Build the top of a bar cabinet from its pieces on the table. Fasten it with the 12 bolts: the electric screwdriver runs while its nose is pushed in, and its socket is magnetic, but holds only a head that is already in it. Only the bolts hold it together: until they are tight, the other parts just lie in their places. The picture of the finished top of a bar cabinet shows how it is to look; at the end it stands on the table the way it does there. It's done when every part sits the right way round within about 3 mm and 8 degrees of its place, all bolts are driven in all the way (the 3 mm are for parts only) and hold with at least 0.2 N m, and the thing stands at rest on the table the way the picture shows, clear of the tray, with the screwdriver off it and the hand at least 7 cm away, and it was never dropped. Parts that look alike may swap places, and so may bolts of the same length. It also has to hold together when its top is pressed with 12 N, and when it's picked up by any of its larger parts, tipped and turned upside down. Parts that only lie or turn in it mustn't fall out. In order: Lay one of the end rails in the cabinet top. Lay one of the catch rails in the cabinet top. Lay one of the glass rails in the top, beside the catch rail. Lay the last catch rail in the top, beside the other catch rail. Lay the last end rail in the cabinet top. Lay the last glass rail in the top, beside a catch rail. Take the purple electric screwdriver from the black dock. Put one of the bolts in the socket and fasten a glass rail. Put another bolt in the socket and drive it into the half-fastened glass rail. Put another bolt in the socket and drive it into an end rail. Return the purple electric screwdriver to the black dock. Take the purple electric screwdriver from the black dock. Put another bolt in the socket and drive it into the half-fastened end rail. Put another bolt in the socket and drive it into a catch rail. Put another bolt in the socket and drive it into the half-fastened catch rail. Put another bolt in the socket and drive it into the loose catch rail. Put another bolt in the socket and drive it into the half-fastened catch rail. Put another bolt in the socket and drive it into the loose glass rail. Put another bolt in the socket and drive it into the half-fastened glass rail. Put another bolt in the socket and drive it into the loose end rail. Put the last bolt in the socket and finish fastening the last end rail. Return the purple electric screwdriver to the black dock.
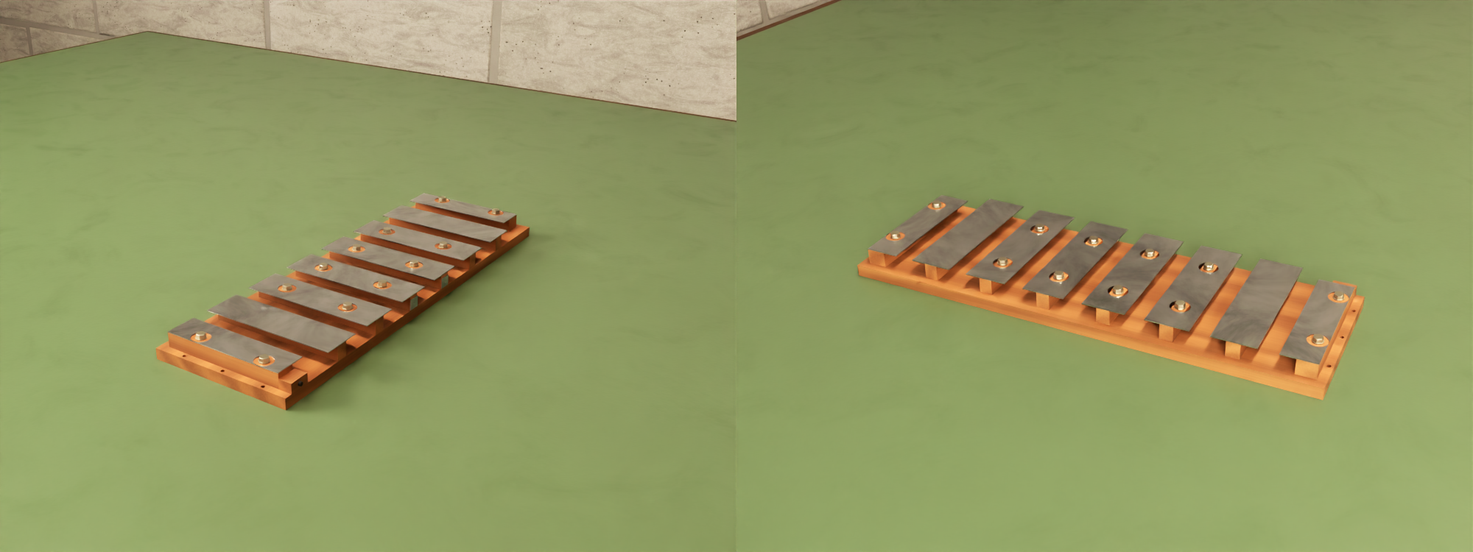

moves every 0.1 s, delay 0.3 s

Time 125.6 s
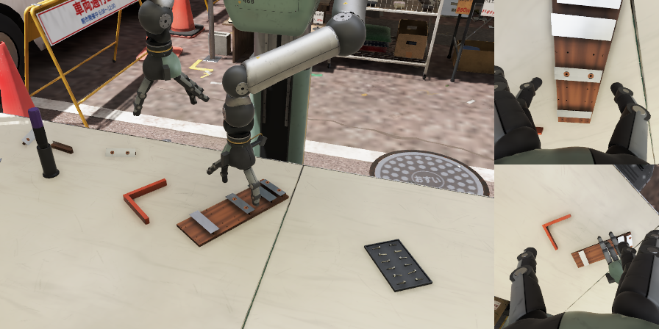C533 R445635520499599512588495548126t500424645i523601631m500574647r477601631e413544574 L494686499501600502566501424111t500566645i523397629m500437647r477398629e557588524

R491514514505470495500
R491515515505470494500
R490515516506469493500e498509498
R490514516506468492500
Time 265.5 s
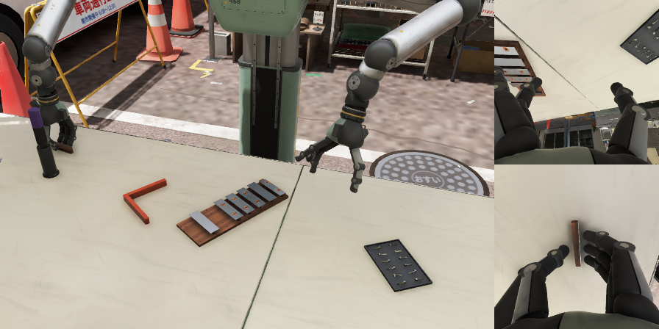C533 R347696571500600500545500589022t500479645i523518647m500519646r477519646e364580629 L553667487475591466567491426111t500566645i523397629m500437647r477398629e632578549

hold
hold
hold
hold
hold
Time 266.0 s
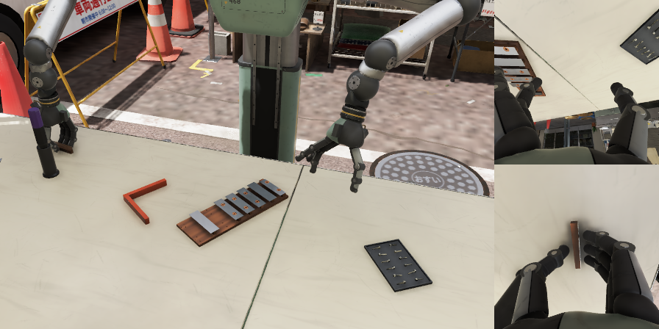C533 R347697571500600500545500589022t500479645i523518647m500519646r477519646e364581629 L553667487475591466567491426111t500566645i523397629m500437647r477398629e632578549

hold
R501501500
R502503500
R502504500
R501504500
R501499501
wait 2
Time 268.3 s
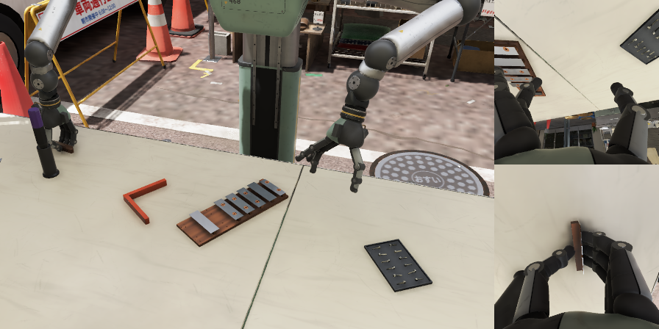C533 R347698571500600500545500589008t500489642i523513645m500514645r477514646e364581628 L553667487475591466567491426111t500566645i523397629m500437647r477398629e632578549

R501491500
R501487500m500497499
R501485500t500506498i500497499
R501484501
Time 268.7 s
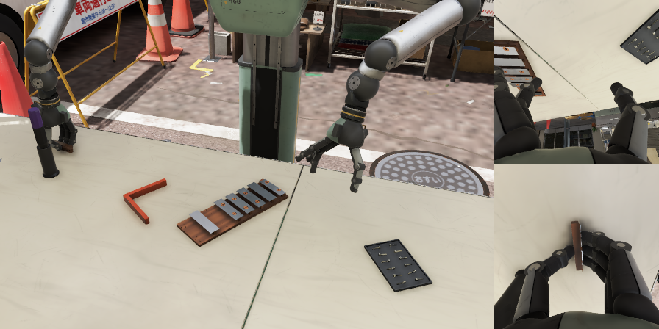C533 R347697571500600500545500589007t500489643i523513646m500513645r477513646e364581629 L553667487475591466567491426111t500566645i523397629m500437647r477398629e632578549

R501486501
R500491501m500496499r500496499
R500497501
hold
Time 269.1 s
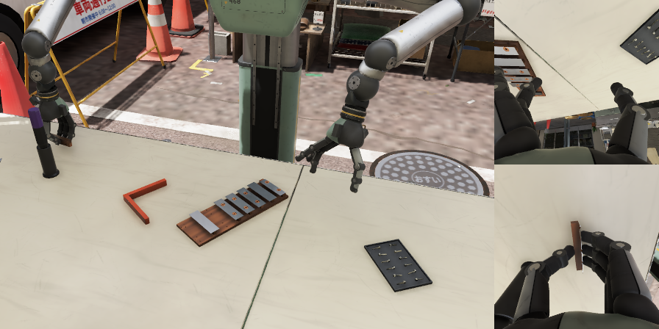C533 R347690571500600500545500589007t500489643i523512646m500513645r477513646e363579632 L553667487475591466567491426111t500566645i523397629m500437647r477398629e632578549

hold
hold
hold
hold
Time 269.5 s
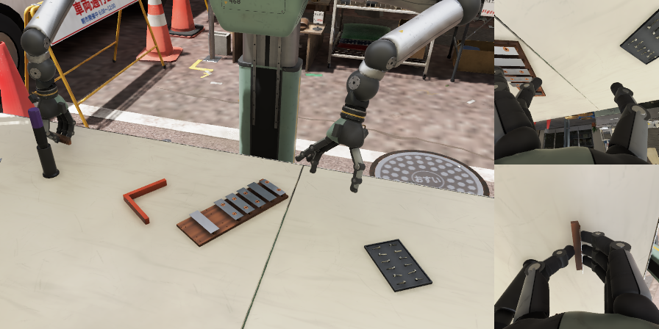C533 R347690571500600500545500589007t500489643i523512646m500513646r477513646e363578632 L553667487475591466567491426111t500566645i523397629m500437647r477398629e632578549

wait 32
L500499501t500498500
R501495500 L496498502501498501500t500495500m500504500
R503490499499502500500 L489495504503496502500t500495500
R508486496498505498500 L480493506506492502500m500504500
R515484492497509497500r500496498 L471490507509488503500t500498501i500501501m500504501r500501501
R524484488495514496500 L463487508512485504500t500494501i500505504m500510501r500505504
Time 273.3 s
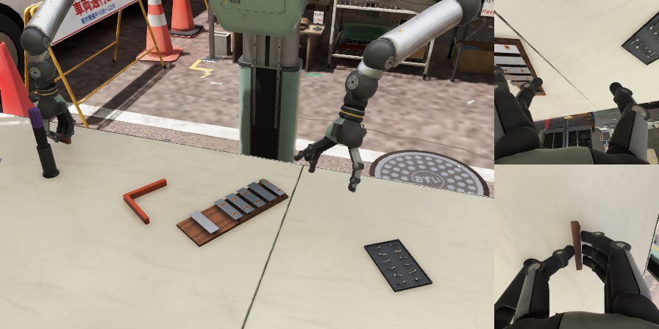C533 R347689571500600500545500589007t500489643i523512646m500513646r477513646e363578632 L552667488475591467568492427107t500563645i523397629m500439647r477398629e632578549

R533485485494518494500 L457485510513483505500t500489501i500506505m500517501r500506505
R538485482494521491500r500496499 L454484513514481504500t500488501i500506505m500516501r500506505e461495468
R538487481494522490500e500498505 L455486514515481503500t500504499i500496497m500492499r500496497
R540489480494522490500 L454485514515481503500t500507499
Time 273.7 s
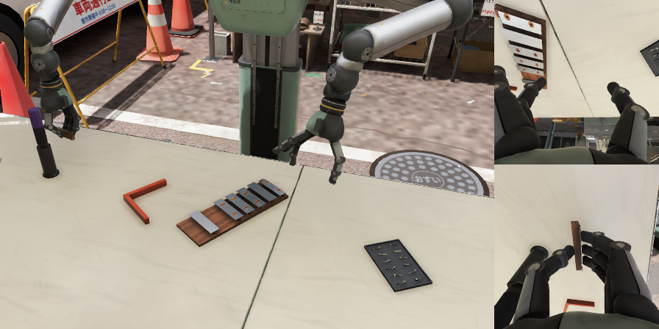C533 R358681565506600492563502578007t500489643i523512646m500513646r477513645e363577637 L535661491475594477583509445090t500557646i523401632m500450648r477401632e620578536

R540490480494522489500 L454486513514481502500
R541492481495522488500 L455488512514481501500e454496479
R542490479495522488500 L456488511514481501500t500502499e455484482
R542489479495522487500 L456488512514481500500e454480486
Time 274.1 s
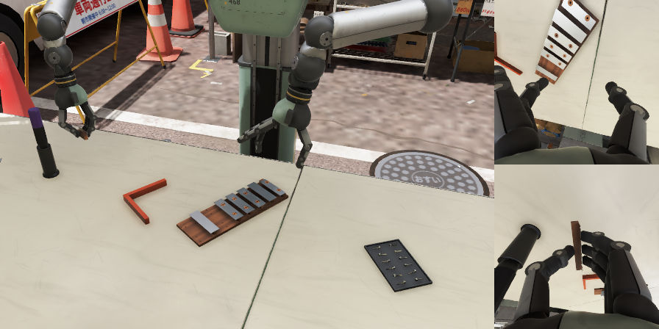C533 R373677557515597481583498556007t500489643i523512646m500513646r477513646e363576638 L517656496475596489593521471096t500558646i523398630m500445648r477398630e606575527

R541488480496521486500e500504498 L455487513514480500500t500501500e453483489
R541488480497520485500 L455487513514480499500e452487492
R542489479497520484500 L455486511513481498500
R541493480498520484500 L456488512513481497500e450490498
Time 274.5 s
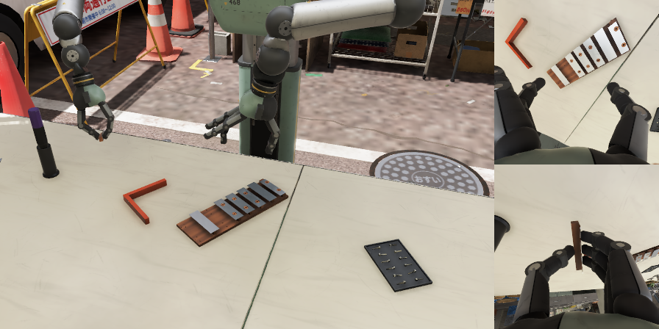C533 R394673547526591467596481522007t500489643i523512646m500513646r477513646e363578639 L494650502476597505597524509100t500560645i523397629m500442647r477398630e581568518

R539492479499519483500 L455486512514481497500e450487501
R539491479499519482500 L455486512513482497500e451487504
R540491479499519482500 L458491512512483496500
R541492481500518482500 L466499510509487497500
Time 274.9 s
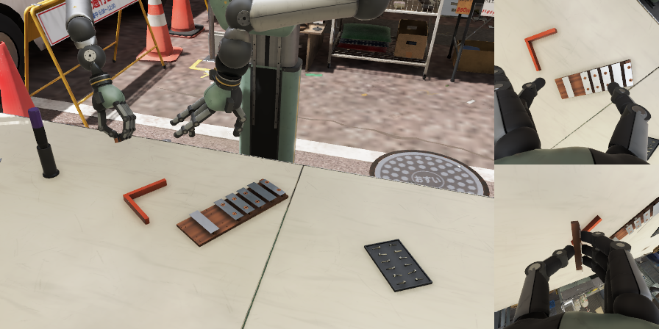C533 R412669537535583456591458494007t500489643i523512646m500513646r477513646e363579635 L473644507477596518590514541101t500560645i523397629m500442647r477398629e560563516

R542491480500517481500 L474507510507490498500
R542490479501516481500 L483513508504494499500
R542490480501515481500 L490516507502497500500
R538491482501514482500 L495514506
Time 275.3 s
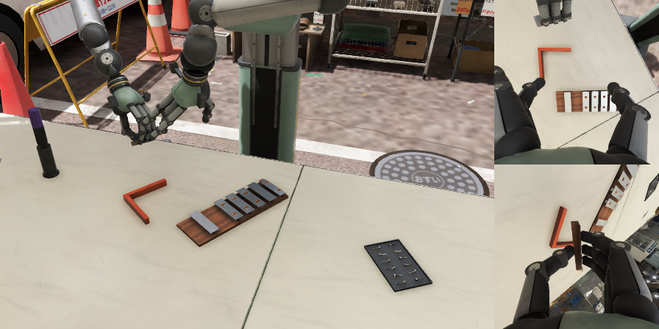C533 R429665528543572445571435471007t500489643i523512646m500513646r477513646e364583629 L457644511477593527580502560101t500560645i523397629m500442647r477398629e543564518

R532493486501511484500 L498510505
R523494491500508488500 L500504503
R515495494500505492500
R508497498500502496500
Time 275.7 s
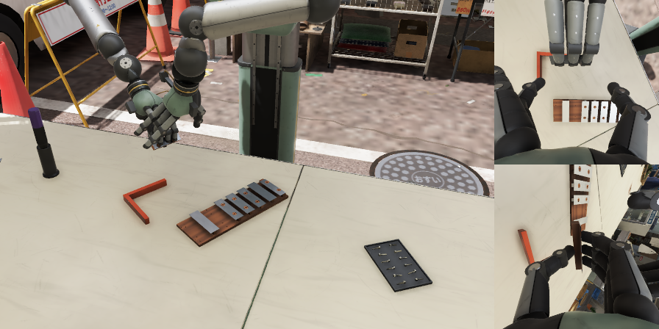C533 R446661520549561438544421457007t500489643i523512646m500513646r477513646e366589621 L453650513476593529578501562101t500560645i523397629m500442647r477398629e539568519

R503498500
hold
hold
hold
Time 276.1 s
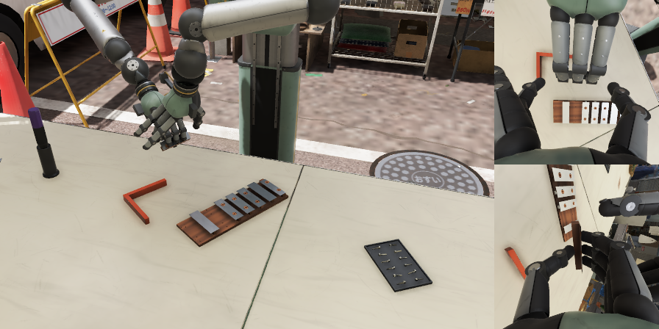C533 R450660518551557436535418455007t500489643i523512646m500513646r477513646e367591619 L453650513476593528578501562101t500560645i523397629m500442647r477398629e539568519

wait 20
Ri500497500
hold
Ri500497499
Rm500496499 L502502501
L502505501
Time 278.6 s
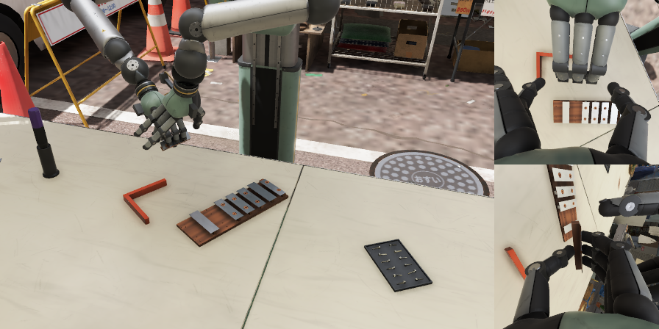C533 R449660518551557436535418455007t500489643i523513646m500513646r477513646e367591620 L453650513476593529578501562101t500560645i523397629m500442647r477398629e539568519

L502509501500500499500e496501501
Re499498496 L503512501
L503512501500499500500
L503511501500499500500
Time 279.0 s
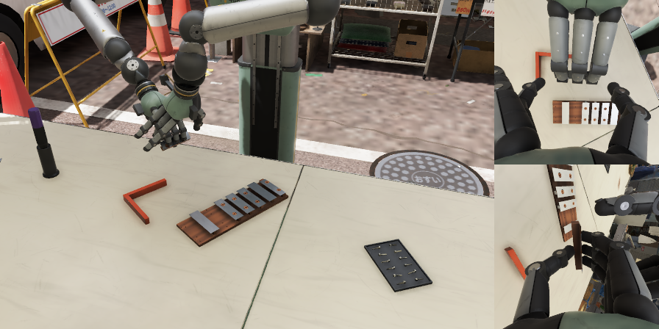C533 R450660518551557436535418455007t500489643i523512646m500513646r477513646e367592620 L454653513477593529578500562101t500560645i523397629m500442647r477398629e539569519

L503511503
L501507503
L500505503
L500503502
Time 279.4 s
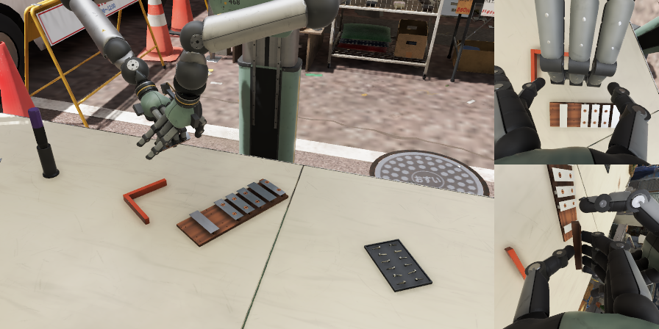C533 R450660518551558436536418455007t500489643i523512646m500513646r477513646e367590619 L454658514477593529578500563101t500560645i523397629m500442647r477398629e538571519

hold
hold
Lt500498500m500501500
Lt500497500m500499500
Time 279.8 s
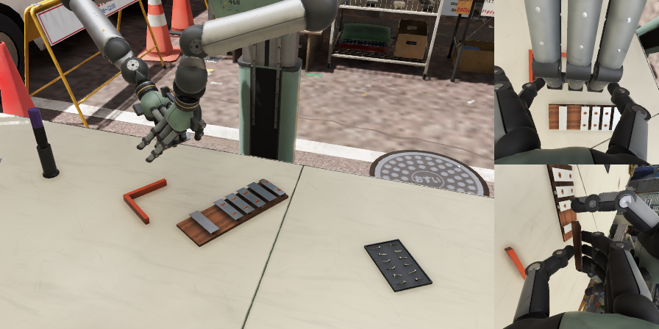C533 R449660518551557436535418455007t500489643i523512646m500513646r477513646e367590619 L454660514477593529578500563101t500560645i523397629m500442647r477398629e538572519

Lt500496500i500501501m500505500
Rt500506498 Lt500492501i500504503m500512501r500503503
Lt500488501i500507506m500518501r500507506
Lt500488500i500506505m500516500r500508506
Ri500497499 Lt500493500i500506505m500509500r500507506
Lt500492499i500506505m500510499r500506505
Ri500496499 Lt500494499i500507505m500505499r500507504
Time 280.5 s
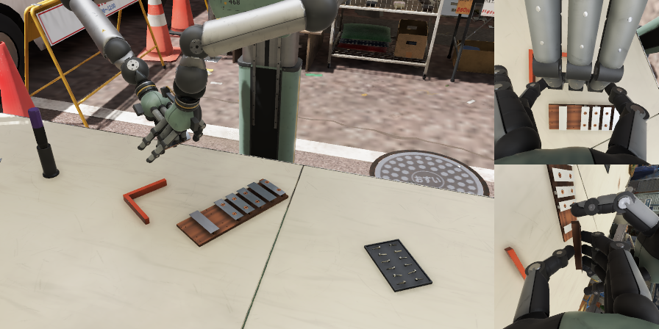C533 R450660519551557436535418455007t500489643i523512646m500513646r477513646e367590619 L454660514477593528578500563081t500551646i523402633m500453648r477402633e538572519

Lm500505499r500505503
Lt500486498m500513497
Lt500484498i500503502m500514497
Lt500484498m500513497
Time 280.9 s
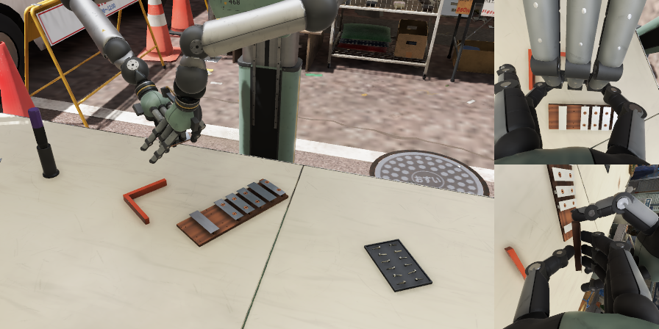C533 R449660518551557436535418455007t500489643i523513646m500513646r477512646e367590619 L454660514477593529578500563064t500545645i523409639m500463647r477412641e538572519

Lt500486499m500513498
Rr500496499 Lt500488499m500513498
Lt500489499m500512498
R503500500t500507498 Lt500489498m500510498
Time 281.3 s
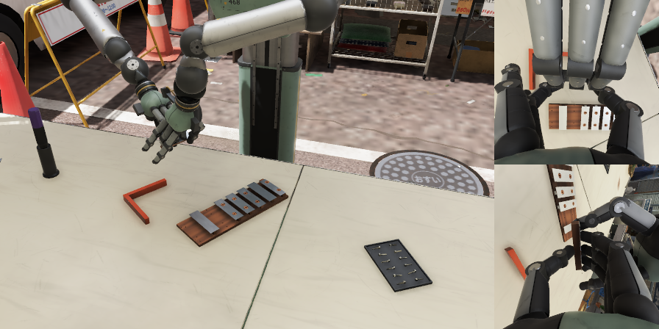C533 R449660519551557436535418455007t500489643i523512646m500513646r477513646e367590619 L454660514477593528578500563041t500532644i523412641m500473645r477416643e538572519

Rm500496499 Lt500489498m500509498
Lt500489498m500507499
Lt500491498i500499499m500504499r500495497
Rm500495498 Lt500505502i500495496m500488504r500488492
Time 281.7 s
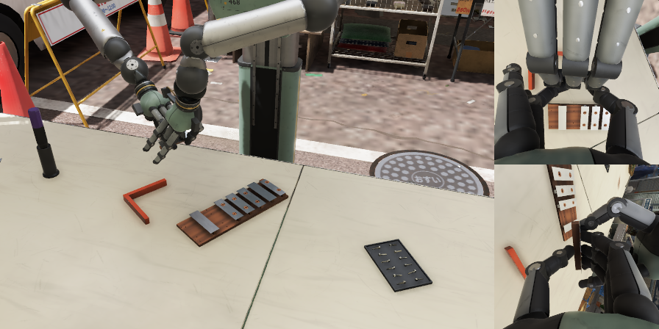C533 R449660518551557436535418455007t500488643i523512646m500513646r477512646e367590619 L454660514478593528578499563023t500525644i523413641m500485643r477416643e538572519

Lt500526503i500492494m500465506r500484488
Lt500535501i500489492m500455503r500489492
Lt500535498i500488491m500458499r500494495
R502500500500500500500m500496499 Lt500529495m500469495r500496496
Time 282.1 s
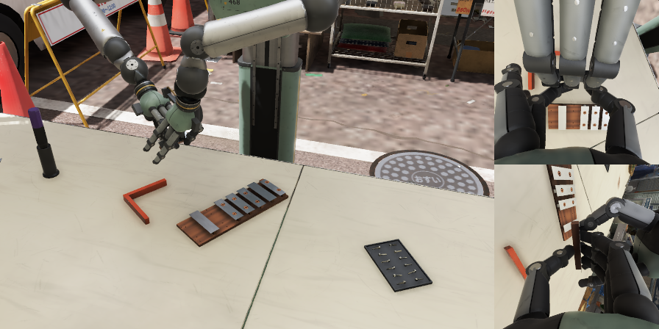C533 R449660518550557436535418455007t500488644i523512646m500513646r477512646e367590619 L454660514477593528578500563024t500525645i523411639m500484645r477410639e538572519

Rt500508497i500496499r500496499 Lt500514497m500482496r500496497
L502499501t500502500m500499500r500497497
Ri500495498m500495498 Lt500497501m500507502
Rm500494498r500495498 Lt500496501m500508502r500496497
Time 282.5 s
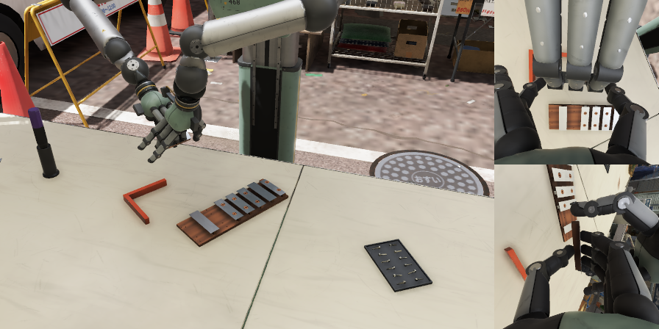C533 R449660518551557436535418455007t500489644i523512646m500513646r477512646e367590619 L454660514477593529578500563108t500562644i523398630m500436645r477404635e538572519

Lm500505501r500496497
Rt500508497
Lr500496497
Lr500496496
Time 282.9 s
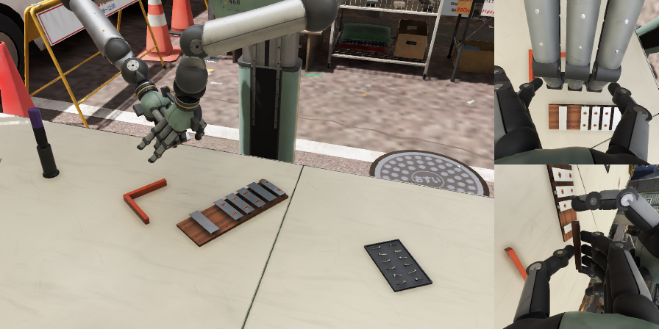C533 R449660518551557436535418455006t500489644i523512646m500513646r477513646e367590619 L454660514477593529578500563103t500560645i523398629m500440646r477404635e538572519

hold
Lr500496496
Lr500497498
hold
Lr500497497
hold
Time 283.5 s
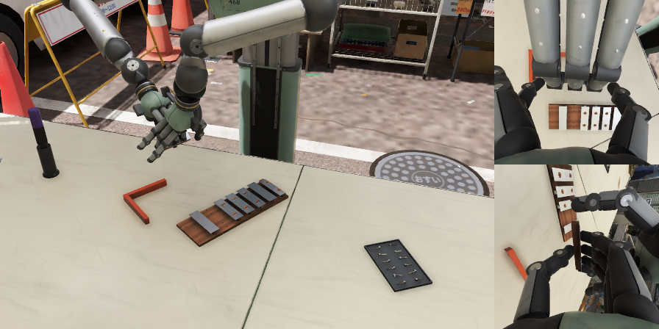C533 R449660518551557436535418455006t500489644i523512646m500513646r477512646e367590619 L454660514477593529578500563101t500560645i523398629m500441647r477401632e538572519

R502499501 Lr500499499
hold
hold
hold
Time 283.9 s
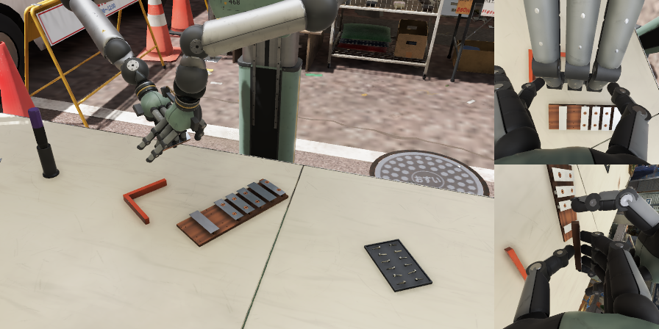C533 R450660518551557436535418455006t500489644i523512646m500513646r477512646e367590619 L454660514477593529578500563101t500560645i523398629m500441647r477398629e538572519

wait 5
Rt500509496
hold
L501499500
hold
L501499500499500500500
L502498500
L502498500
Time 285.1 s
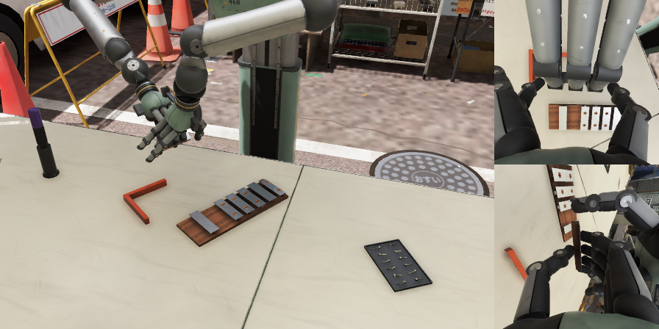C533 R450660518551557436535418455006t500489644i523512646m500513646r477512646e367591619 L454660514477593529578500563101t500560645i523398629m500441647r477397629e538572519

L502498500499499500500
L502498500t500498500m500502500
Lt500499500
L501499501t500495501i500501501m500507501r500502502
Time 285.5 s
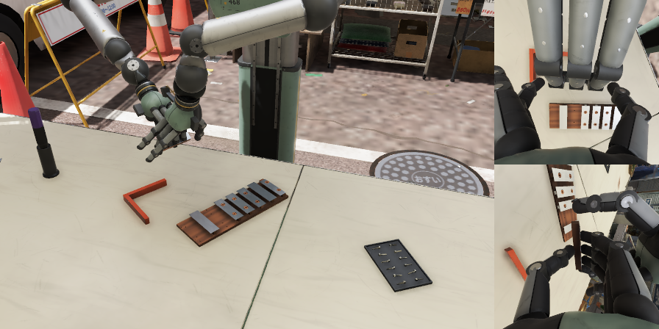C533 R450660518551557436535418455006t500489644i523512646m500513646r477512646e367591619 L454660514477593528578500563101t500560645i523398629m500441647r477397629e538572519

Lt500491501i500504503m500514501r500506505
Lt500488501i500507506m500518501r500506505
Lt500489500i500506505m500516500r500506505
Rr500496499 Li500506505m500508499r500506505
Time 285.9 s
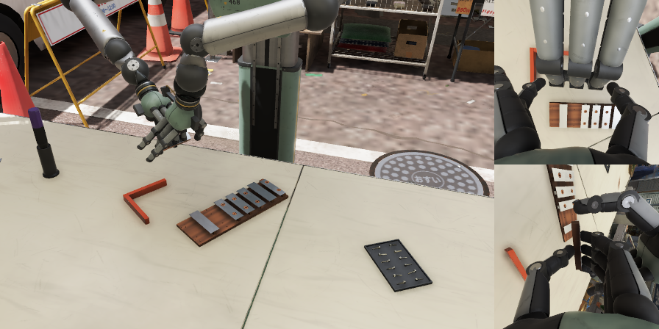C533 R450660518551557436535418455006t500489644i523512646m500513646r477512646e367591619 L454659514477594527577500564094t500557645i523398630m500446647r477398630e538572519

Lt500503499i500494495m500490499r500494495
Lt500505499i500494495m500485499
Lt500505499i500495496m500485499r500494495
Lt500502500i500497497m500491499r500497497
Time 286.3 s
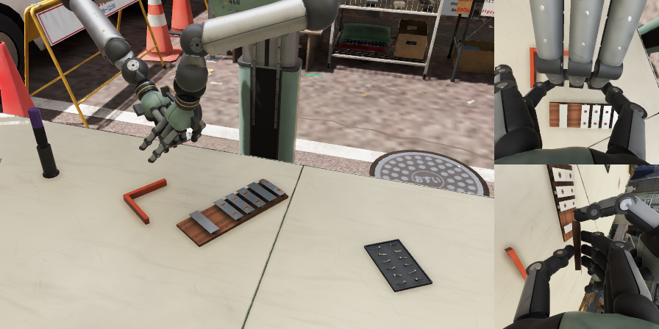C533 R449660518551557436535418455006t500489644i523512646m500513646r477512646e367590619 L454660514477594527577500564069t500548646i523405636m500461647r477405636e539572519

Lm500499500
Ri500496499 Lt500495500m500504500
Lt500494500m500506500
Lt500496500m500506500
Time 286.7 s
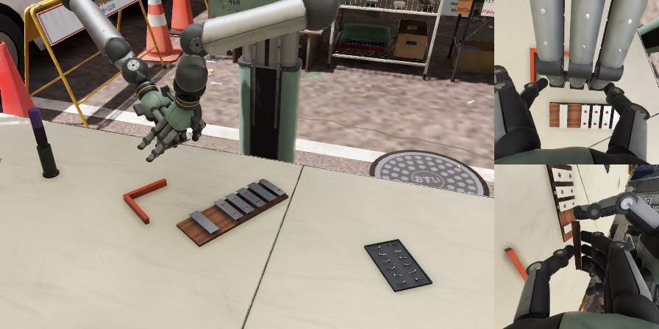C533 R450660518551557436535418455006t500489644i523512646m500513646r477513646e367591619 L454659514477594527577500564090t500552645i523399631m500445646r477398630e538572519

Lt500503500m500506500
Lt500504500m500506500
Lt500501500
Ri500495498 Lt500494500i500499499m500510500r500499499
